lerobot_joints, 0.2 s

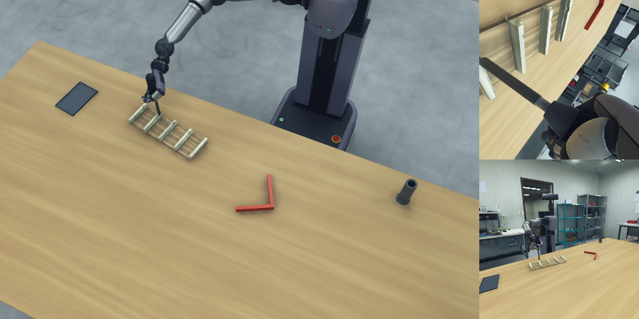R joints 92 67 72 58 -27 -21 -138, 659 -480 143, 76 -47 -45, 48 87 -10, 0, tips 12 39 100, 19 39 104, 4 29 97, -9 33 66. Torso joints 697. Base. Camera 1544 316 1552, -48 -23 -85, -42 91 -1
{"j1.pos": 92.2, "j2.pos": 66.6, "j3.pos": 72.0, "j4.pos": 58.2, "j5.pos": -26.8, "j6.pos": -21.5, "j7.pos": -138.0, "grip.pos": 0, "thumb_x.pos": 12.1, "thumb_y.pos": 38.8, "thumb_z.pos": 100.4, "index_x.pos": 19.1, "index_y.pos": 38.7, "index_z.pos": 103.6, "middle_x.pos": 3.8, "middle_y.pos": 29.1, "middle_z.pos": 97.4, "ring_x.pos": -8.6, "ring_y.pos": 32.6, "ring_z.pos": 66.3, "t1.pos": 697.3, "forward.pos": 0.0, "left.pos": 0.0, "turn_left.pos": 0.0}

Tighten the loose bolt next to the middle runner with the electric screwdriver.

{"j1.pos": 86.3, "j2.pos": 64.4, "j3.pos": 80.5, "j4.pos": 50.2, "j5.pos": -20.6, "j6.pos": -33.9, "j7.pos": -150.3, "grip.pos": 0, "thumb_x.pos": 14.5, "thumb_y.pos": 55.5, "thumb_z.pos": 93.4, "index_x.pos": 12.1, "index_y.pos": 18.6, "index_z.pos": 90.6, "middle_x.pos": 3.1, "middle_y.pos": 26.6, "middle_z.pos": 96.0, "ring_x.pos": -8.4, "ring_y.pos": 33.4, "ring_z.pos": 55.3, "t1.pos": 697.4, "forward.pos": 0.0, "left.pos": 0.1, "turn_left.pos": 0.0}
